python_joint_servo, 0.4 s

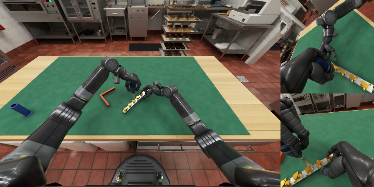R joints 35 18 -32 86 53 -54 37, 552 -15 49, -12 71 -69, 99 11 -6, 23, tips 15 20 124, 15 73 125, 6 44 74, -10 40 66, -21 39 59. L joints 59 20 -43 86 71 -83 -29, 524 44 140, 0 -1 -100, -26 97 -1, 30, tips 15 -22 125, 24 -66 126, 7 -67 126, -10 -40 66, -21 -39 59. Torso joints 263. Base. Head 0 46. Camera 104 0 589, 65 0 -76, 0 -100 0
right.servo_j([0.619, 0.315, -0.558, 1.497, 0.927, -0.948, 0.640])
right.gripper.move(0.023)
right.move_thumb(0.015, 0.020, 0.124)
right.move_index(0.015, 0.073, 0.125)
right.move_middle(0.006, 0.044, 0.074)
right.move_ring(-0.010, 0.040, 0.066)
right.move_little(-0.021, 0.039, 0.059)
left.servo_j([1.032, 0.357, -0.743, 1.496, 1.231, -1.451, -0.514])
left.gripper.move(0.030)
left.move_thumb(0.015, -0.022, 0.125)
left.move_index(0.024, -0.066, 0.126)
left.move_middle(0.007, -0.067, 0.126)
left.move_ring(-0.010, -0.040, 0.066)
left.move_little(-0.021, -0.039, 0.059)
torso.move(0.263)
base.move(0.000, 0.000, 0.000)
head.move(0.000, 0.797)

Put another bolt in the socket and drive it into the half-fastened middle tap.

right.servo_j([0.619, 0.314, -0.562, 1.486, 0.923, -0.955, 0.643])
right.gripper.move(0.026)
right.move_index(0.013, 0.078, 0.126)
left.servo_j([1.032, 0.357, -0.743, 1.493, 1.231, -1.451, -0.516])
left.gripper.move(0.012)
left.move_thumb(0.016, -0.043, 0.120)
left.move_index(0.023, -0.058, 0.123)
left.move_middle(0.005, -0.058, 0.122)
left.move_ring(-0.010, -0.040, 0.062)
left.move_little(-0.020, -0.039, 0.056)
